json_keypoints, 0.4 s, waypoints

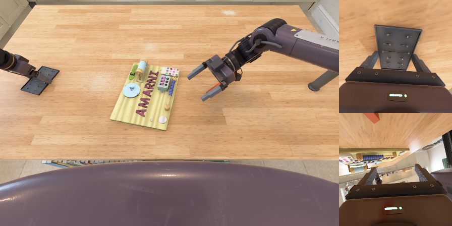R 470 -100 99, -36 80 -48, -93 -33 15, 109. L 580 591 16, 24 -7 -97, 29 96 0, 96. Base. Head 0 62. Camera 122 2 552, 46 0 -89, 0 -100 0
{"right": {"points": [513.2, -196.7, 156.5, 529.9, -79.1, 89.9, 409.9, -121.9, 108.6]}, "left": {"points": [551.1, 599.1, 132.4, 596.7, 646.2, 16.4, 563.0, 535.3, 16.0]}, "base": [0.0, 0.0, 0.000], "head": [-0.001, 1.082]}

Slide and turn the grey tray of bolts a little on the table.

{"right": {"points": [512.4, -197.1, 156.7, 529.2, -79.4, 90.3, 409.1, -122.3, 108.8]}, "left": {"points": [534.8, 595.4, 138.3, 570.9, 644.9, 22.3, 559.3, 539.7, 22.1]}, "head": [0.000, 1.080]}
